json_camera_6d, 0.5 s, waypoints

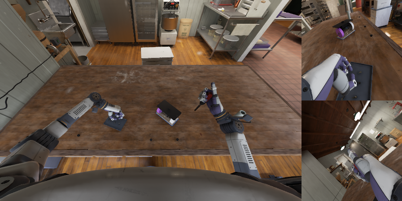R 237 -31 506, -95 -31 -3, 28 -90 35, 0, tips 66 95 80, 22 46 79, 5 37 68, -11 36 66, -29 46 73. L -241 141 745, 9 86 51, -96 20 -17, 2, tips 17 -35 106, 18 -59 108, 7 -43 74, -10 -41 66, -21 -40 59. Base. Head 0 52. Camera 699, 0 -61 -79
{"right": {"position": [0.237, -0.031, 0.506], "rotation": [0.130, -0.321, -0.938, 0.278, -0.896, 0.346], "gripper": 0.000, "thumb": [0.066, 0.095, 0.080], "index": [0.022, 0.046, 0.079], "middle": [0.005, 0.037, 0.068], "ring": [-0.011, 0.036, 0.066], "little": [-0.029, 0.046, 0.073]}, "left": {"position": [-0.241, 0.141, 0.745], "rotation": [0.251, 0.476, -0.843, -0.964, 0.205, -0.171], "gripper": 0.002, "thumb": [0.017, -0.035, 0.106], "index": [0.018, -0.059, 0.108], "middle": [0.007, -0.043, 0.074], "ring": [-0.010, -0.041, 0.066], "little": [-0.021, -0.040, 0.059]}, "base": [0.000, 0.000, 0.000], "head": [-0.001, 0.909]}

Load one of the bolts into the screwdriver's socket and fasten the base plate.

{"right": {"position": [0.237, -0.031, 0.505], "rotation": [0.126, -0.321, -0.939, 0.276, -0.897, 0.344], "gripper": 0.000, "thumb": [0.064, 0.096, 0.080], "index": [0.022, 0.045, 0.077], "middle": [0.005, 0.038, 0.066], "ring": [-0.011, 0.037, 0.065], "little": [-0.029, 0.045, 0.073]}, "left": {"position": [-0.235, 0.175, 0.750], "rotation": [0.277, 0.472, -0.837, -0.956, 0.228, -0.187], "gripper": 0.002, "thumb": [0.017, -0.035, 0.106], "index": [0.018, -0.059, 0.108], "middle": [0.007, -0.043, 0.074], "ring": [-0.010, -0.041, 0.065], "little": [-0.021, -0.040, 0.059]}, "base": [0.000, 0.000, 0.000], "head": [-0.002, 0.908]}
